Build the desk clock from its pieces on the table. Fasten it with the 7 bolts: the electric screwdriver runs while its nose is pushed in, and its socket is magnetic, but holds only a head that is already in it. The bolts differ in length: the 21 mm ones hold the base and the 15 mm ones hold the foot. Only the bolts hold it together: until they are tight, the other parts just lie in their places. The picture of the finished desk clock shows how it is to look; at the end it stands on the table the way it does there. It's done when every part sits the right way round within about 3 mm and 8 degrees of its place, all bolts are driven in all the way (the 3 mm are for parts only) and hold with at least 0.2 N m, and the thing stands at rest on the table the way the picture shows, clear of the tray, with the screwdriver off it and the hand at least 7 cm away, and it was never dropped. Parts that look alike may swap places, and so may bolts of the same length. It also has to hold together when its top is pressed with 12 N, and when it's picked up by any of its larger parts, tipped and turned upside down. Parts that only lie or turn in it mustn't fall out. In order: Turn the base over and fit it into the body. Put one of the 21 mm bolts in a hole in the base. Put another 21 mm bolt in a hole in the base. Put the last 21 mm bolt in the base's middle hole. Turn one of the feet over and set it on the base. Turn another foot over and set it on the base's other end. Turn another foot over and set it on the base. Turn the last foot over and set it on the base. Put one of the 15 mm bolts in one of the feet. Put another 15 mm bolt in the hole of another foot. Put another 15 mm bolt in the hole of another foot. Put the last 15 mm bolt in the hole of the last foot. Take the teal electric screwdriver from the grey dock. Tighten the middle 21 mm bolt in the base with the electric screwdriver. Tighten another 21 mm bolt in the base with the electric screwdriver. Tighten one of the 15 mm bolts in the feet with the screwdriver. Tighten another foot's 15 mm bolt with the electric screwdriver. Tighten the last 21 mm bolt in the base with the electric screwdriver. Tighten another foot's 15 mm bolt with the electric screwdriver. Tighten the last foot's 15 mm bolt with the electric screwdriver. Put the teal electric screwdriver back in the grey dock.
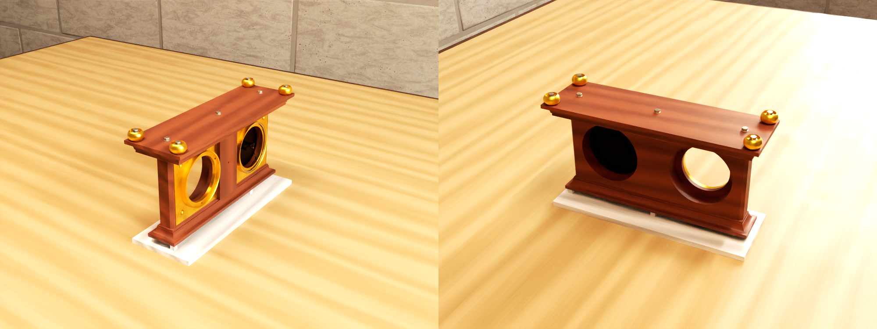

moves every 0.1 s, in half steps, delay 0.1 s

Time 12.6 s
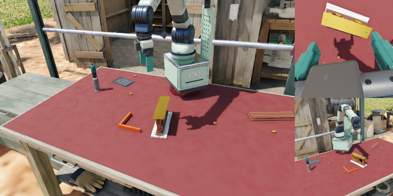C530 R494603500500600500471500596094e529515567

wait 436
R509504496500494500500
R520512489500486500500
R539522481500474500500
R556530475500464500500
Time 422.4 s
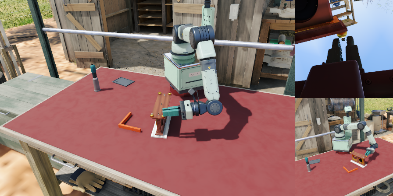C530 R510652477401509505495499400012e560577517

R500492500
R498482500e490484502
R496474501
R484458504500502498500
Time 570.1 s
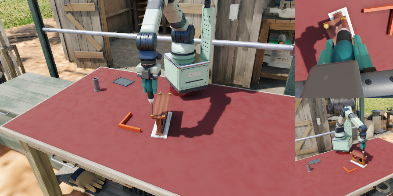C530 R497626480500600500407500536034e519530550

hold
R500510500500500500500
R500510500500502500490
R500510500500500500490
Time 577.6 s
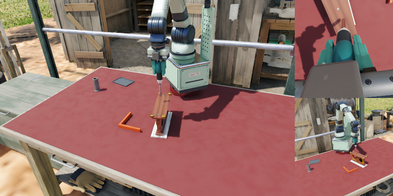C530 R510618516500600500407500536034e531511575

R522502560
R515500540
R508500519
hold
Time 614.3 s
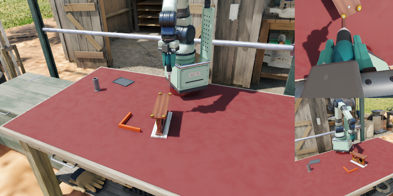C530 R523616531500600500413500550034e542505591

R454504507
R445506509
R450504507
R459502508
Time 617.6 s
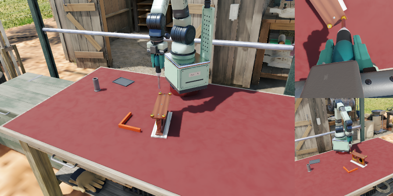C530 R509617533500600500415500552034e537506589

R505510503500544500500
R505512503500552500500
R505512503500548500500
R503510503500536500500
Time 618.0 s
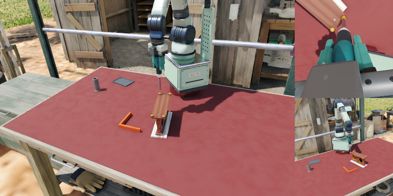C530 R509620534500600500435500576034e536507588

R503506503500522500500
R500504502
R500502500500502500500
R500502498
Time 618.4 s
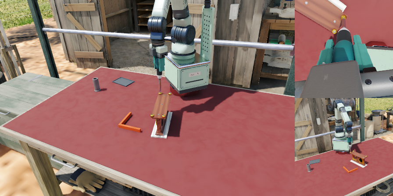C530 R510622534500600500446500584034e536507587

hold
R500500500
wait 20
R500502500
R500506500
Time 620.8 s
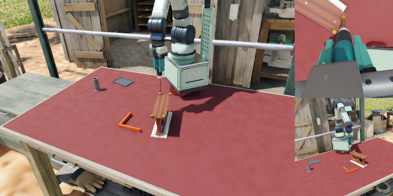C530 R510622534500600500446500584034e536507587

R500506500
hold
hold
hold
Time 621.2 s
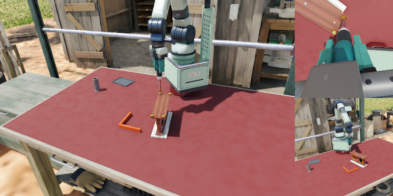C530 R510623534500600500446500584034e535507586

hold
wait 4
R500500500
R498504500
R498506500
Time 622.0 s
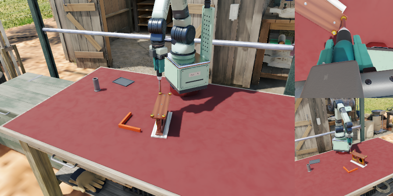C530 R510623534500600500446500584034e535507586

R500508502
hold
hold
R500506500
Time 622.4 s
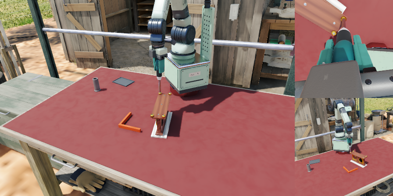C530 R509624534500600500446500584034e535507586

hold
R500508500
hold
hold
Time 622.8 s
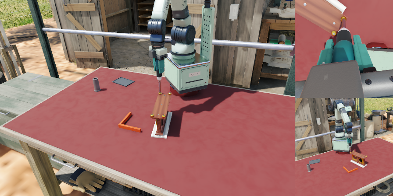C530 R509624534500600500446500584034e535507586

hold
R500508502
hold
hold
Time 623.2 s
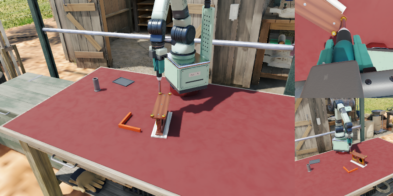C530 R509624534500600500446500584034e535507585

R500506500
hold
R500508500
hold
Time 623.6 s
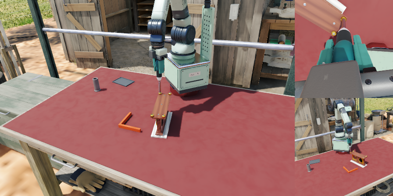C530 R509624534500600500446500584034e534507585

hold
hold
R500508502
hold
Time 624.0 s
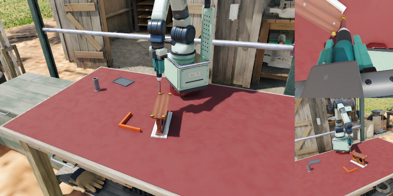C530 R509625534500600500446500584034e534508585

hold
hold
hold
R500508500
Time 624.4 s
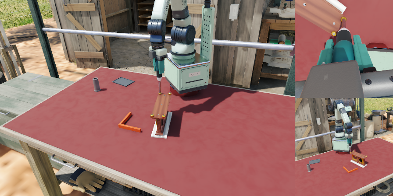C530 R509625534500600500446500584034e534508585

hold
hold
hold
R500508502
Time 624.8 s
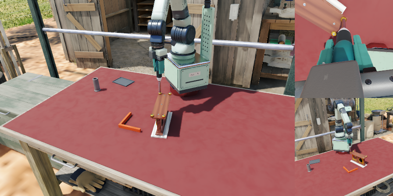C530 R509625534500600500446500584034e534508585

hold
hold
hold
R500508500
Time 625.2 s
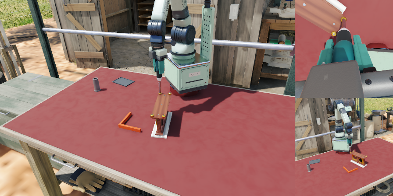C530 R509625534500600500446500584034e534508585

hold
hold
hold
R500508502
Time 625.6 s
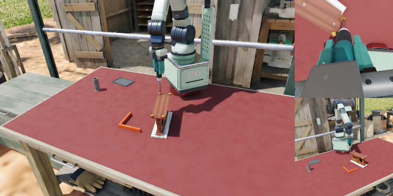C530 R509625534500600500446500584034e534508585

hold
hold
hold
R500508500
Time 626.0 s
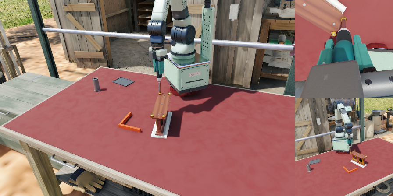C530 R509625534500600500446500584034e534508585

hold
hold
R500508502
hold
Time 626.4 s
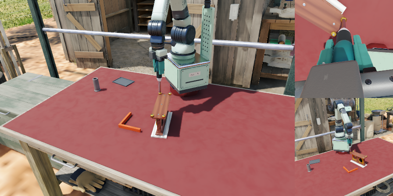C530 R509626534500600500445500583034e534508584

hold
hold
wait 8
R500492500
R500452500
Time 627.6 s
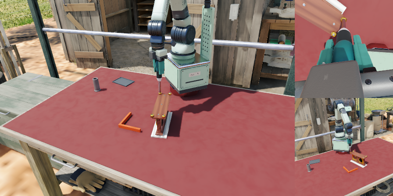C530 R509625534500600500446500584034e534508585

R500432500
R500450500
hold
hold
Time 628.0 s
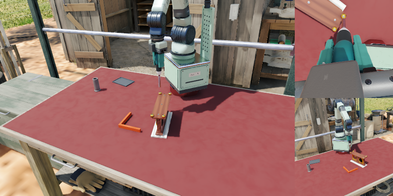C530 R509616534500600500446500584034e539506590

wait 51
R498498499500502500500
R487500499
R473502498500504500500
R456504498500506500500
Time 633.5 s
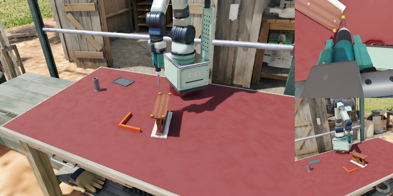C530 R508616534500600500447500585034e538506590

R438506500500508500500
R423506504500512500500
R413506506500512500500
R408506511500512502500
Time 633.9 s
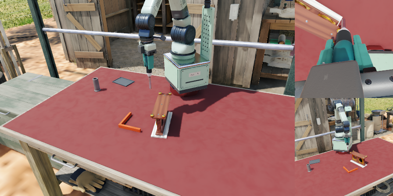C530 R494617534501600500453500588034e532508587

R407508516500514502500
R405508522498514500500
R406506528498512500500
R405506534500512500500
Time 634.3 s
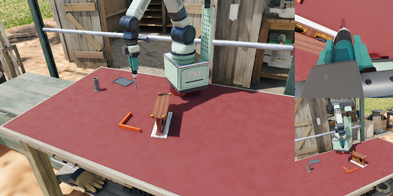C530 R474619538501600500461501592034e522511584

R402508539500514502500
R404508545500514502500
R409508552500512500500
R411508558500512500500
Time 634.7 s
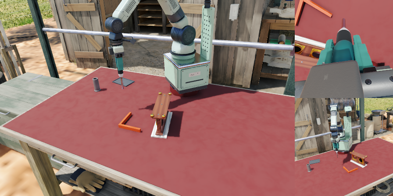C530 R454621547500600500470500596034e512516583

R414506561500512500500
R412504570500514502500
R413506574500514502500
R420506578500512500500
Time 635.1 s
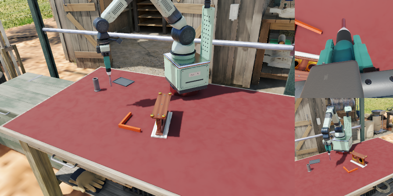C530 R435623561500600500480500598034e501521587

R423508584500512500500
R423508592500512500500
R424508598500514502500
R431506602500514502500
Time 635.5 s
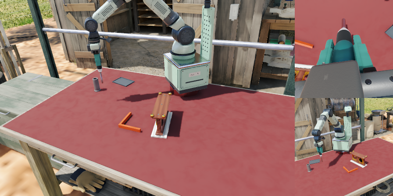C530 R419625579501600500488500599034e491527592

R435506608500512500500
R442506610500512500500
R450508610500512502500
R458510600500510502500
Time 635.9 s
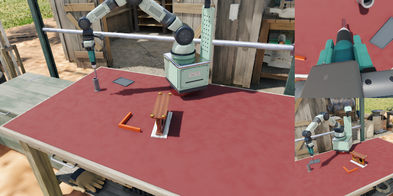C530 R405626602500600500498500600034e481535602

R468512581500508500500
R479512558500506500500
R488510536500504500500
R493508514
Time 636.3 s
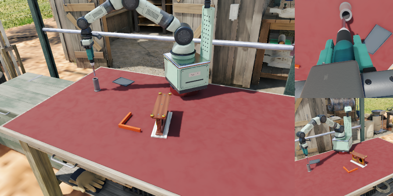C530 R399629618500600499503501600034e476542610

R499506502
hold
R500498500
hold
hold
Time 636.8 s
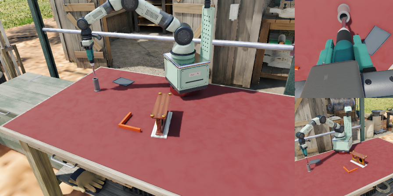C530 R399630619500600499504501600034e475544611

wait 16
R500502500
R500510500
R500524500
R500538500
R500550500
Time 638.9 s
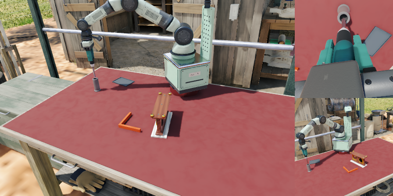C530 R399633619500600499504501600034e474545611

R500556502
R500560502
R500560500
R500554500
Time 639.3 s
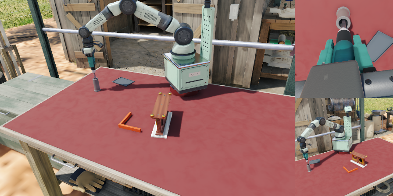C530 R399644619500600499504501600034e471550611

R500546500
R500534500
R500520498
R500508498
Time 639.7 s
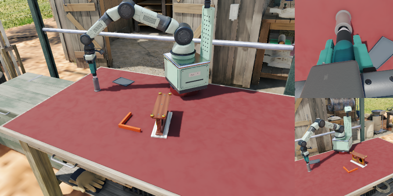C530 R399655619500600499504501600034e469555612

hold
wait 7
R500500500
R500502500
R500506502
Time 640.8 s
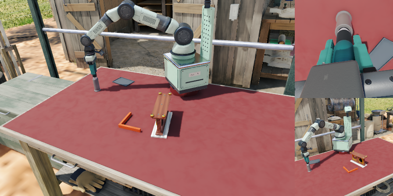C530 R399656619500600499504501600034e468555612

R500506502
R500504500
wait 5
R500504500500500500526
hold
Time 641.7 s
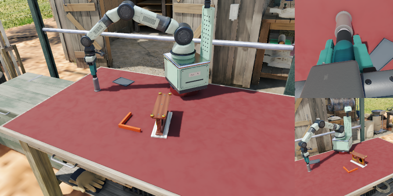C530 R399657619500600499504501600034e468556612

hold
hold
hold
hold
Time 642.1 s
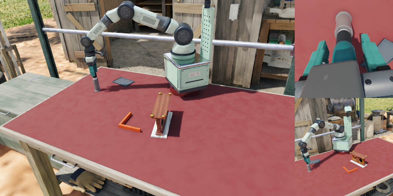C530 R399658619500600499504501600060e468557612

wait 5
R500498500
R500492500
R500484500
R500472500
R500458500
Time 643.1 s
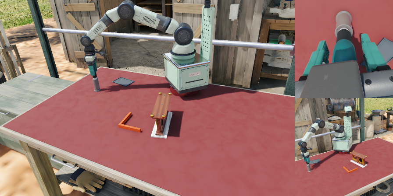C530 R399656619500600499504501600060e468555612

R500442500
R498434500
R500436500
R500446500
